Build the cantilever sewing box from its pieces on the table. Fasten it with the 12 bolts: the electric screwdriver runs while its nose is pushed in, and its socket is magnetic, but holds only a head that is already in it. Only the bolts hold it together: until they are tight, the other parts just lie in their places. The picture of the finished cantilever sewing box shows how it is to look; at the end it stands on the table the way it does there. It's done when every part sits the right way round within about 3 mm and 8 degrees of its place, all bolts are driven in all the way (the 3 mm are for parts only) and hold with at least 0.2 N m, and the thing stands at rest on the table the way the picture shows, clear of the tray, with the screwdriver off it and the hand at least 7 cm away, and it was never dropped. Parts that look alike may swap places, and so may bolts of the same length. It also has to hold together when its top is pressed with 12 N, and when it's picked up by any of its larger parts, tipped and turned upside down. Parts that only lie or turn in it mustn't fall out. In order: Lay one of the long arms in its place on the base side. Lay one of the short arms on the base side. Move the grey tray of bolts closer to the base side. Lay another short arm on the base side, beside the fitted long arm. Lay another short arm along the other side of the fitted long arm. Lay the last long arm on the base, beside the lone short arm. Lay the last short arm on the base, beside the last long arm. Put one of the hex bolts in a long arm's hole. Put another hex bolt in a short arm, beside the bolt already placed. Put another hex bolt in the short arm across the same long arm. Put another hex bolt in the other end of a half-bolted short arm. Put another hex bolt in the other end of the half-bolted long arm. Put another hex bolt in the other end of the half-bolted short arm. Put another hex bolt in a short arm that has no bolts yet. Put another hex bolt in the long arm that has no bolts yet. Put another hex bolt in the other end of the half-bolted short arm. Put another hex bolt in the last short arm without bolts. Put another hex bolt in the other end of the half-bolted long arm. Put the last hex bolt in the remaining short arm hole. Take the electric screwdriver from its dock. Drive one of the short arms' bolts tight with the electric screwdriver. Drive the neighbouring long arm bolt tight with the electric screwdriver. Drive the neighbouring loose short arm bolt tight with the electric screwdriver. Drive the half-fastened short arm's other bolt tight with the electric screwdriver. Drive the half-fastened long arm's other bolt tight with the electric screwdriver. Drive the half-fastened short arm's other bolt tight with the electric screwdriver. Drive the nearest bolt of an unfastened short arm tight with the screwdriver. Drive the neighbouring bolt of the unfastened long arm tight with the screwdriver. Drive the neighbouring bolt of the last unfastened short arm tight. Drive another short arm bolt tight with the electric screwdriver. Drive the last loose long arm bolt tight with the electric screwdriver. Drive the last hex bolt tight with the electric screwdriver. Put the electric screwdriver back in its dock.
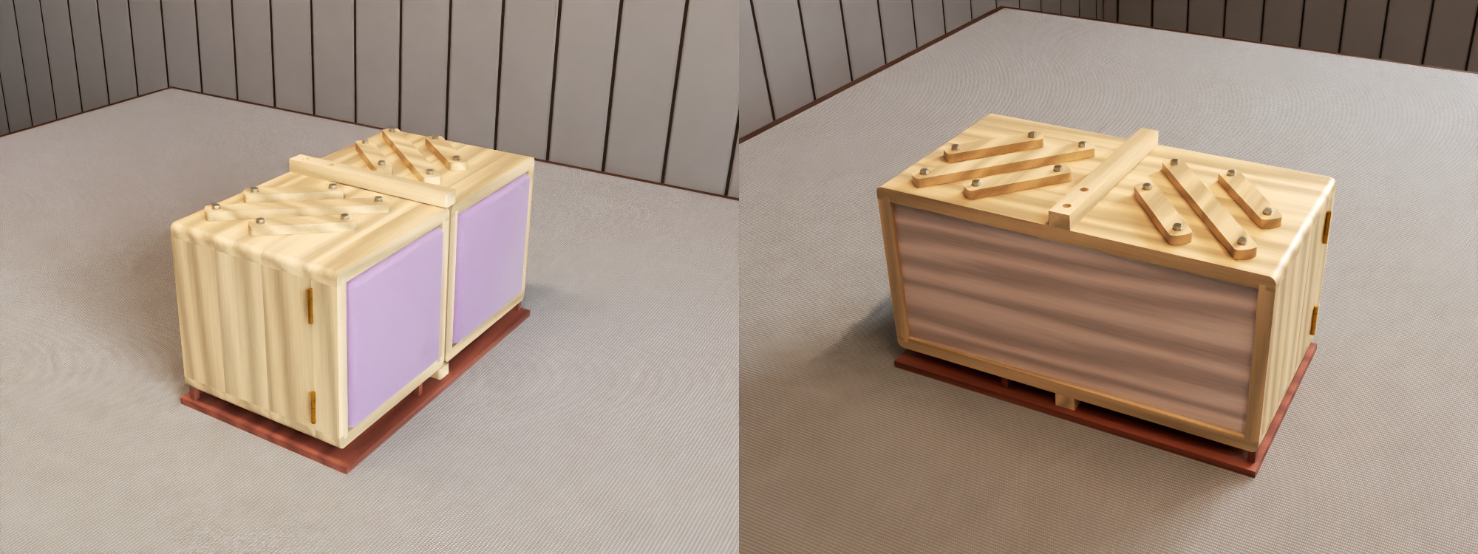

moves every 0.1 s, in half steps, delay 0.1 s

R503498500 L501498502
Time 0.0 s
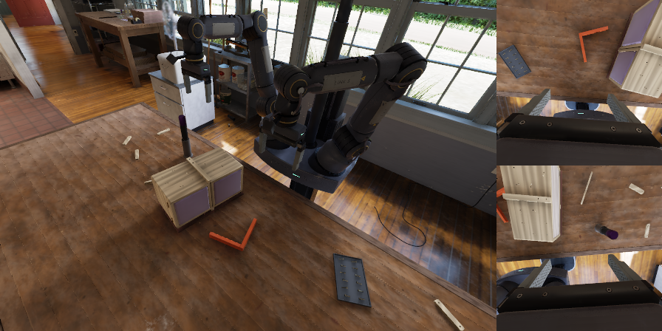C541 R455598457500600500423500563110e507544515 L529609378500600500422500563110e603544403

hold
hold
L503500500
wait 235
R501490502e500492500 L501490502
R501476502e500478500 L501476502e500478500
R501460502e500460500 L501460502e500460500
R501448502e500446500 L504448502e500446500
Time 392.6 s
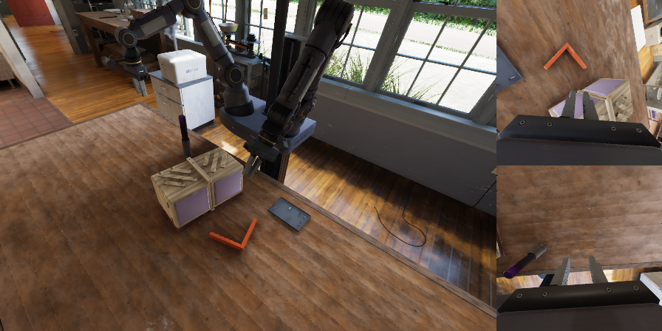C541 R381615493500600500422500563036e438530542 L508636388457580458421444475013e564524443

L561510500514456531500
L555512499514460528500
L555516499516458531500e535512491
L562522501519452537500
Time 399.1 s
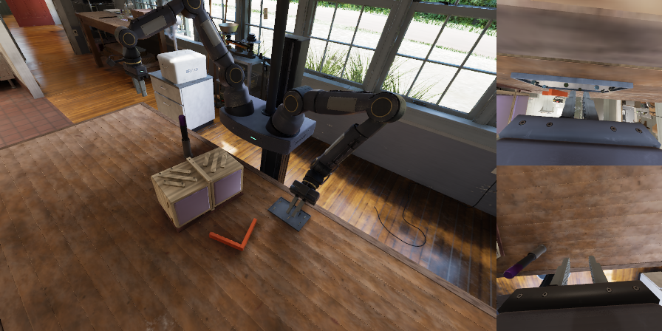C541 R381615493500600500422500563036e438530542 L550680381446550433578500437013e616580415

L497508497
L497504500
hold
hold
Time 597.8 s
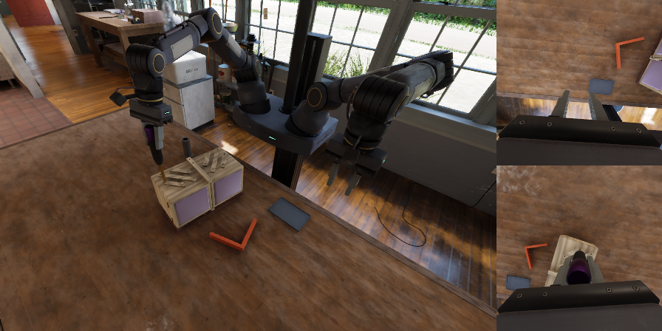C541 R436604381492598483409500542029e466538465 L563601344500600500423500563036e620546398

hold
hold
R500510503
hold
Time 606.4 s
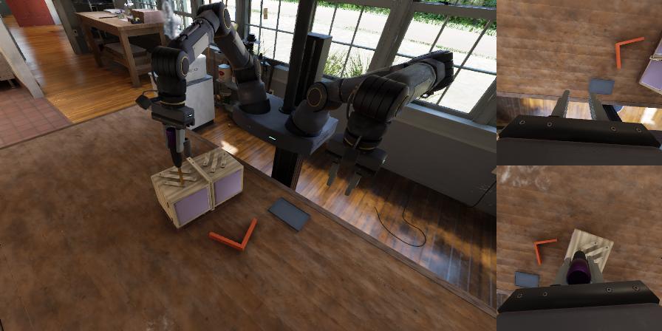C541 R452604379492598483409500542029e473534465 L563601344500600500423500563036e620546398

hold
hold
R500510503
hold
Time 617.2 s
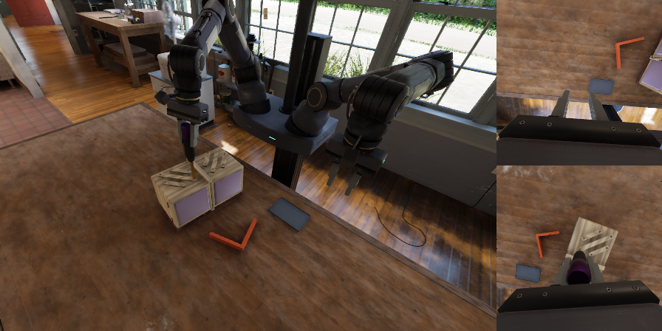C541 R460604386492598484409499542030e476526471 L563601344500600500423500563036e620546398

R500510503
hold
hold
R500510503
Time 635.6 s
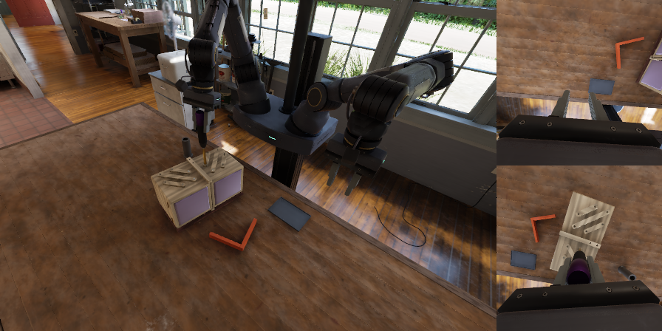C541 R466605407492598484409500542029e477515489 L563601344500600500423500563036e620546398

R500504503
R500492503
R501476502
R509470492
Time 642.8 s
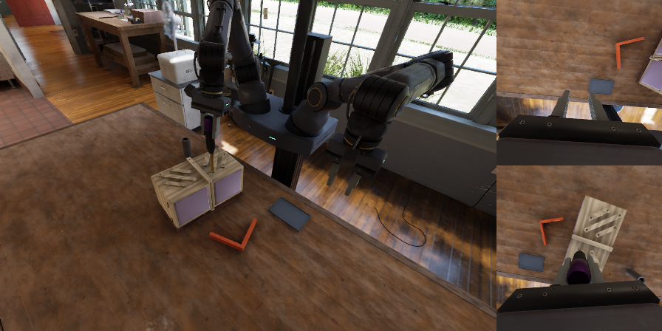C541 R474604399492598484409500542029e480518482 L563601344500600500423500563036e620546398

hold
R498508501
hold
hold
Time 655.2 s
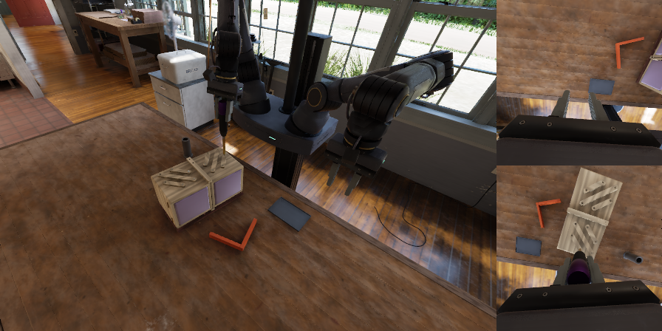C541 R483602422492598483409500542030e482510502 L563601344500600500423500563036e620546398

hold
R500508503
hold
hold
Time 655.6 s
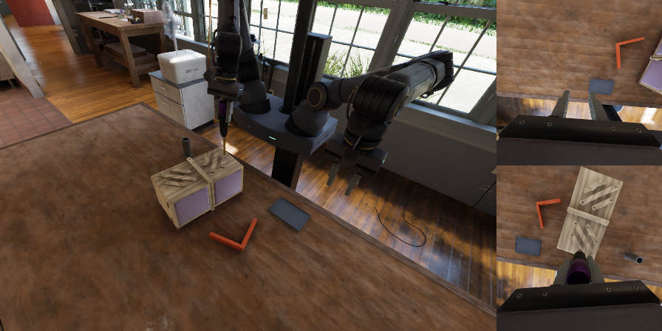C541 R483602422492598483409500542030e482510502 L563601344500600500423500563036e620546398

hold
R500506503
hold
R500506503
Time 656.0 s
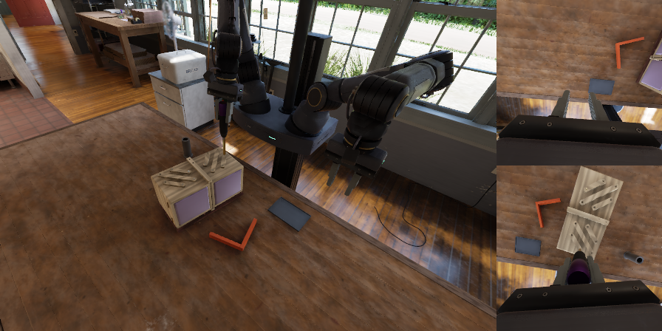C541 R483603422492598484409500542030e482510502 L563601344500600500423500563036e620546398

R500506503
R500508503
hold
hold
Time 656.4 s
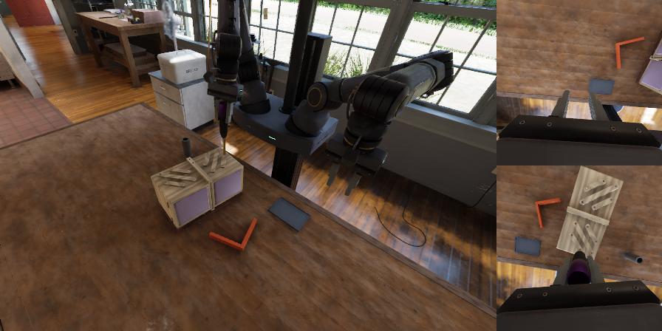C541 R483603422492598484409500542030e482510502 L563601344500600500423500563036e620546398

hold
R500506503
hold
R500508503
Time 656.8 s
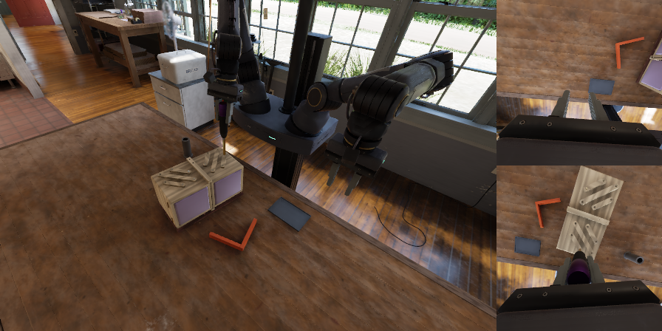C541 R483603422492598484409500542030e482510502 L563601344500600500423500563036e620546398

hold
hold
hold
hold
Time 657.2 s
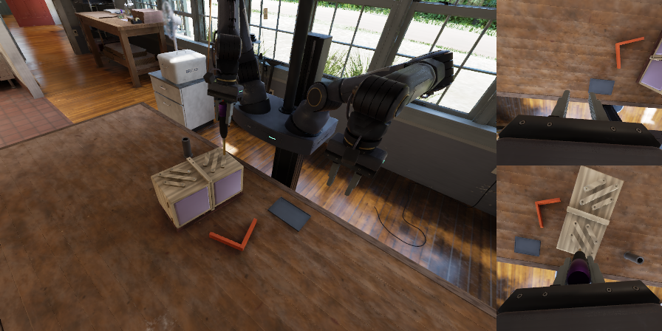C541 R483603422492598484409500542030e482510501 L563601344500600500423500563036e620546398

hold
R500508503
hold
hold
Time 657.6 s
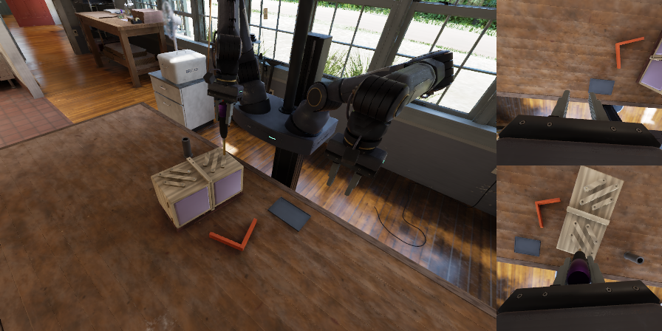C541 R483604422492598484409500542030e482510501 L563601344500600500423500563036e620546398

hold
hold
hold
hold
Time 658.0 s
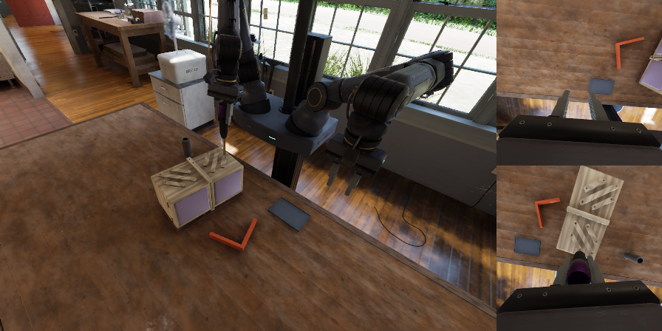C541 R483604422492598484409500542030e482510501 L563601344500600500423500563036e620546398

R500508503
hold
hold
hold
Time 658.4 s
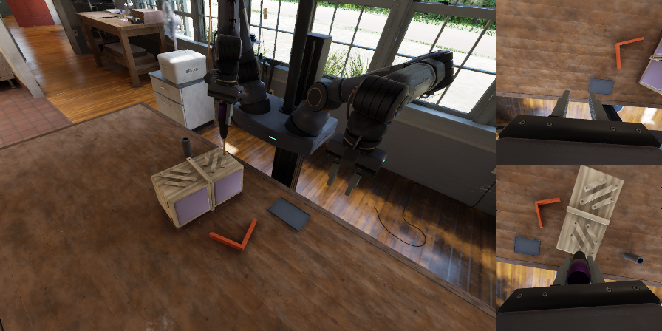C541 R483604422492598484409500542030e482510501 L563601344500600500423500563036e620546398

hold
hold
hold
R500508503
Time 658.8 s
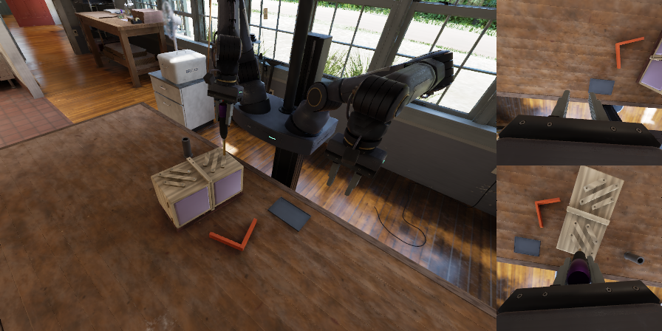C541 R483604422492598484409500542030e482510501 L563601344500600500423500563036e620546398

hold
hold
hold
hold
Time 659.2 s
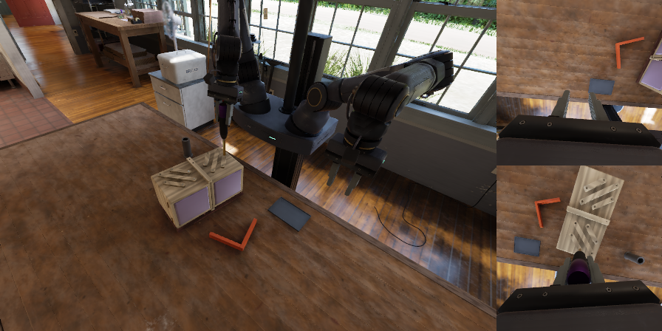C541 R483604422492598484409500542030e482510501 L563601344500600500423500563036e620546398

hold
hold
hold
R500508503
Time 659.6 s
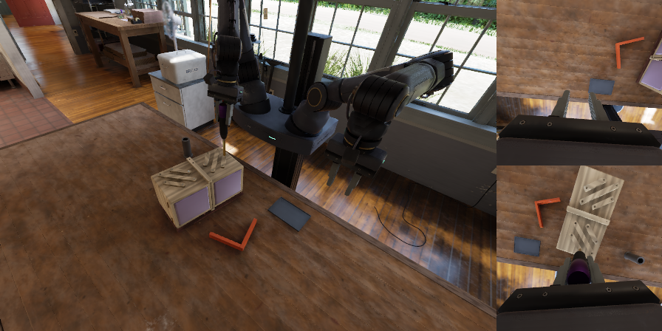C541 R483604422492598484409500542030e482510501 L563601344500600500423500563036e620546398

hold
hold
hold
R500506503
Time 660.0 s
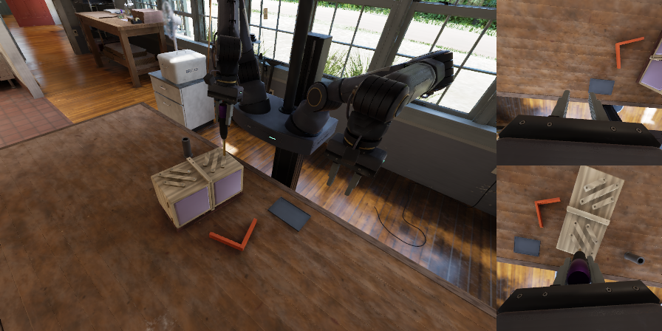C541 R483605422492598483409500542030e482510501 L563601344500600500423500563036e620546398

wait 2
Re487504498
hold
R500494503
R500478503
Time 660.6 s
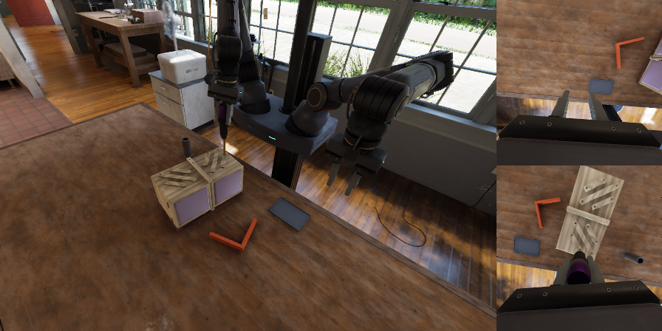C541 R483605422492598483409500542030e480510501 L563601344500600500423500563036e620546398

R492470509
R482464519
R467476532
R458492540
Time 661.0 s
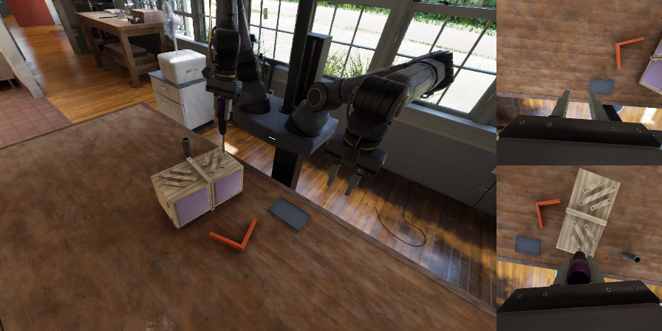C541 R481599423492598483409500542030e480510505 L563601344500600500423500563036e620546398

R464504535
R480508523
R492508512
hold
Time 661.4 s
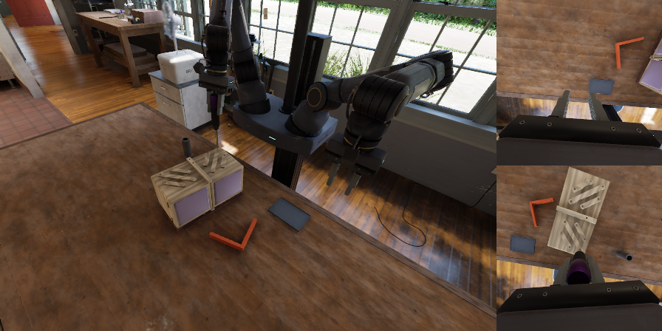C541 R474600430492598483409500542030e478509511 L563601344500600500423500563036e620546398

hold
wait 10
R501500504
R502504506
R502508506
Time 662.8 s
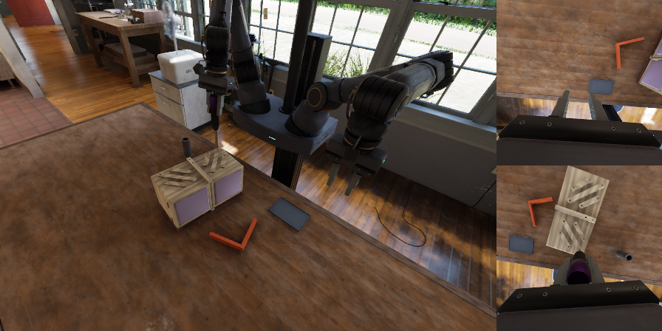C541 R474601430492598483409500542030e478509511 L563601344500600500423500563036e620546398

R501508504
R500508503
R500510503
hold
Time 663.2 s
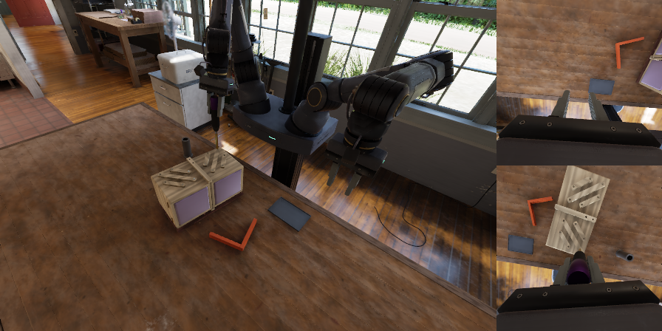C541 R475602430492598483409500542030e478509510 L563601344500600500423500563036e620546398

hold
R502508506
hold
hold
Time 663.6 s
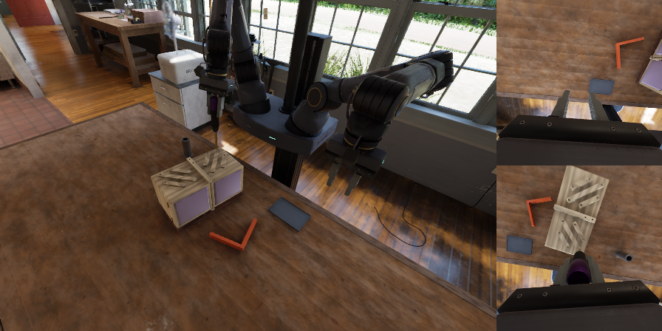C541 R474602430491598484410498543030e478509510 L563601344500600500423500563036e620546398

hold
hold
R500506503
R500508503
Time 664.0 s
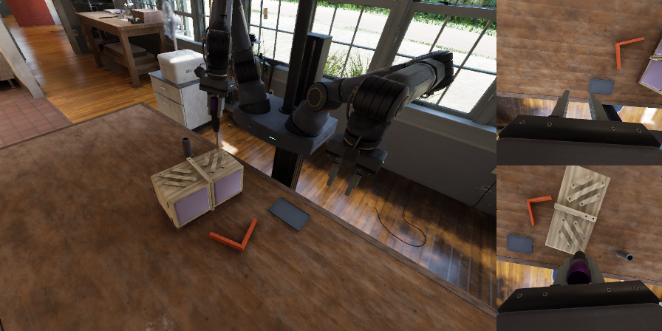C541 R475603430492598484409500542030e478509510 L563601344500600500423500563036e620546398

hold
hold
hold
R500506503
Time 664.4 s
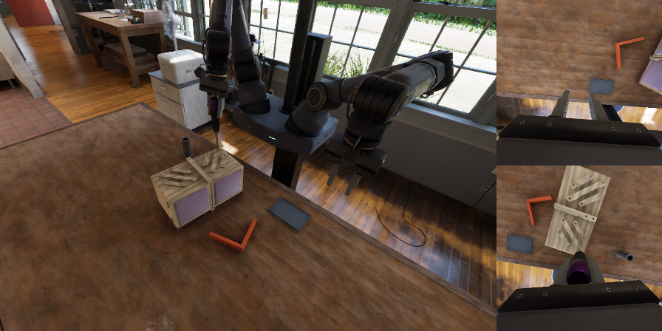C541 R475603430492598484409500542030e478509510 L563601344500600500423500563036e620546398

R500508503
hold
hold
hold
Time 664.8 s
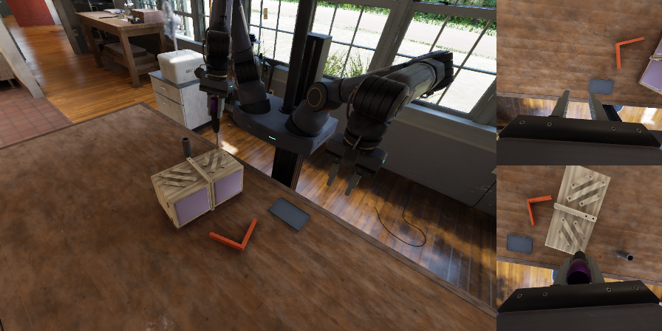C541 R475603430492598484409500542030e477509510 L563601344500600500423500563036e620546398

hold
R500508503
hold
hold
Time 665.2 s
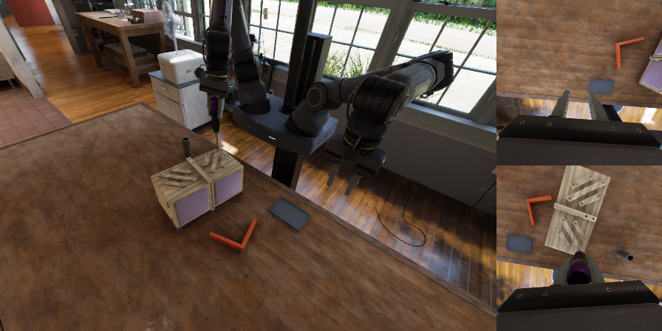C541 R475603430492598484409500542030e477509509 L563601344500600500423500563036e620546398

hold
hold
hold
R500508503
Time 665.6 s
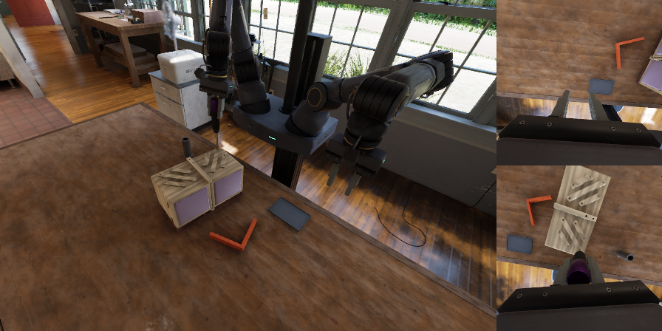C541 R475604430492598484409500542030e477509509 L563601344500600500423500563036e620546398

hold
hold
hold
hold
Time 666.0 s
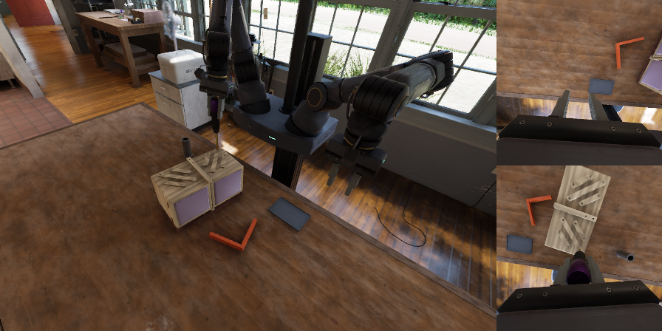C541 R475604430492598484409500542030e477509509 L563601344500600500423500563036e620546398

hold
R500508503
hold
hold
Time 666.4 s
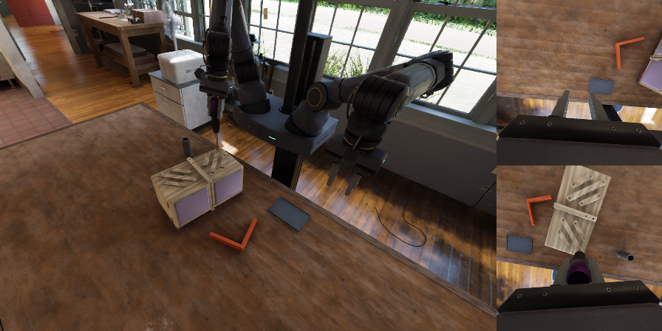C541 R475604430492598484409500542030e477509509 L563601344500600500423500563036e620546398

hold
hold
hold
hold
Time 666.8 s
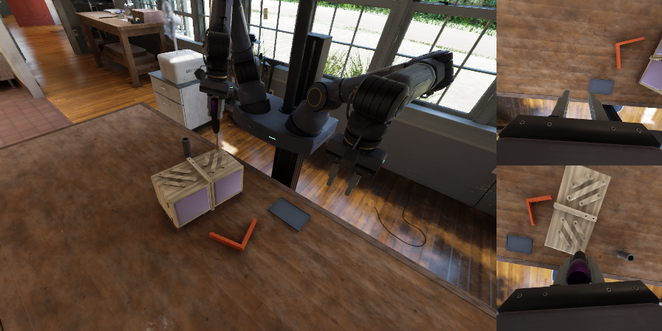C541 R475604430492598484409500542030e477509509 L563601344500600500423500563036e620546398

hold
R500508503
hold
hold
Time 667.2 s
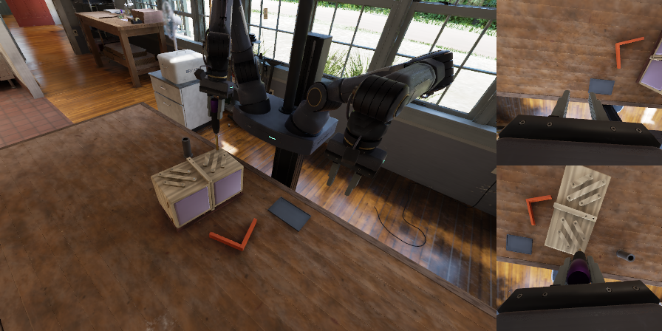C541 R475604430492598484409500542030e477509509 L563601344500600500423500563036e620546398

hold
hold
hold
hold
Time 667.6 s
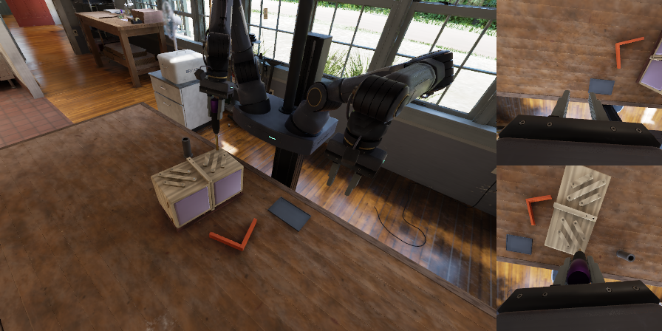C541 R475604430492598484409500542030e477509509 L563601344500600500423500563036e620546398

hold
hold
hold
hold
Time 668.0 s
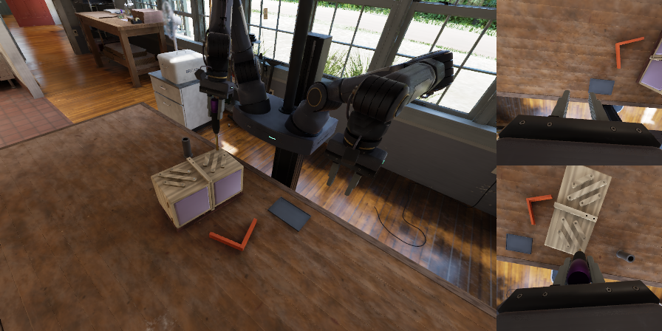C541 R475604430492598484409500542030e477509509 L563601344500600500423500563036e620546398

Re489504496
hold
R500494503
R498478501
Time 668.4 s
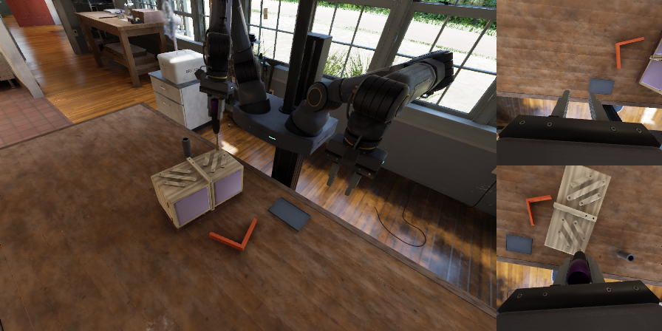C541 R475604430492598484409500542030e476510510 L563601344500600500423500563036e620546398

R492470494
R482466486
R469476477
R458490468
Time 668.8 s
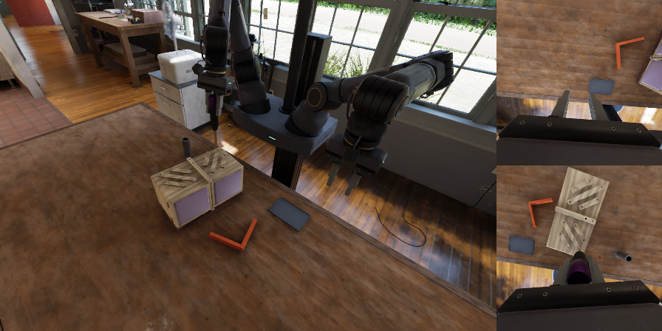C541 R473599428492598483409500542030e476510510 L563601344500600500423500563036e620546398

R465504472
R480510486
R492508497
hold
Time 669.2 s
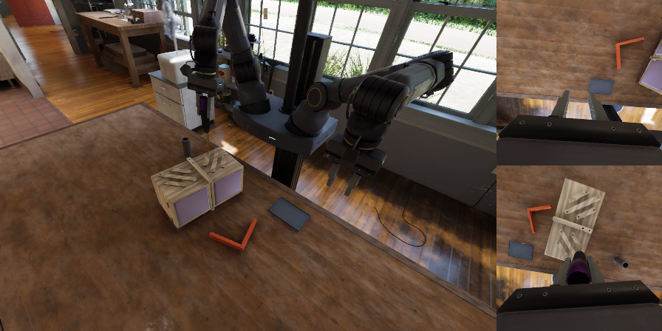C541 R466600423492598483409500542030e474511505 L563601344500600500423500563036e620546398

R498498504
hold
hold
hold
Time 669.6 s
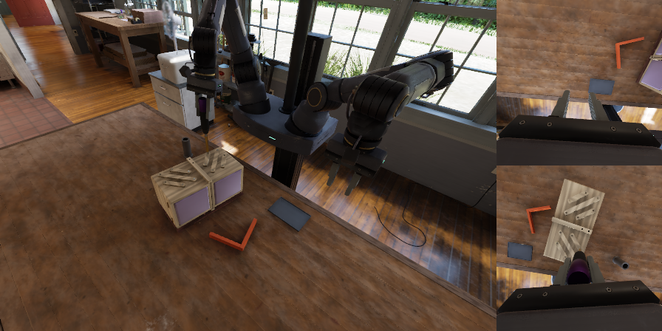C541 R466600422492598483409500542030e474511505 L563601344500600500423500563036e620546398

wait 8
R500500503
R500504506
R500508506
R500508506
R500510503
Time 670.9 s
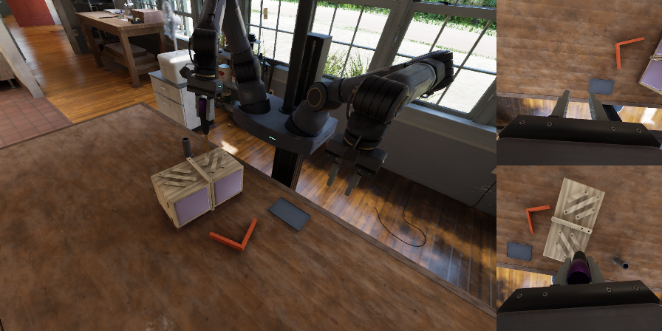C541 R466601423492598483409500542030e474511505 L563601344500600500423500563036e620546398

R500512503
hold
hold
hold
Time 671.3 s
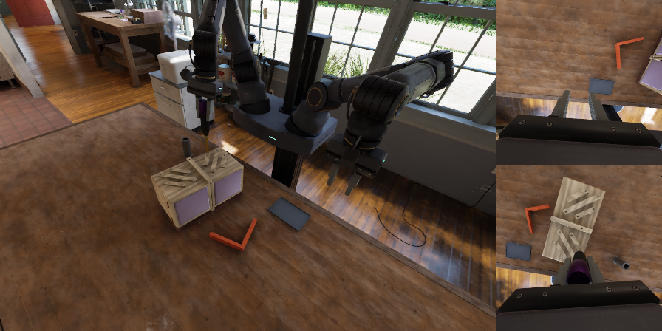C541 R466602423492598484409500542030e474512504 L563601344500600500423500563036e620546398

hold
R498506504
hold
hold
